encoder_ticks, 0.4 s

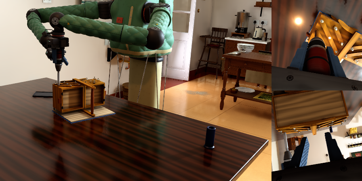R joints 79 53 -99 117 -71 27 139, 673 -46 238, 8 83 -56, -99 10 0, 33. L joints 76 33 -74 93 79 -98 148, 839 105 298, 0 -1 -100, -100 0 0, 35. Torso joints 758. Camera 1955 1449 631, -78 -57 -27, -60 80 5
2948,2646,925,3383,1237,2352,3635,33,2917,2423,1203,3108,2944,933,3728,35,758

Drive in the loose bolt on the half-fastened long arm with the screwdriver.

2948,2646,925,3383,1238,2352,3635,33,2915,2423,1201,3107,2942,934,3729,25,758
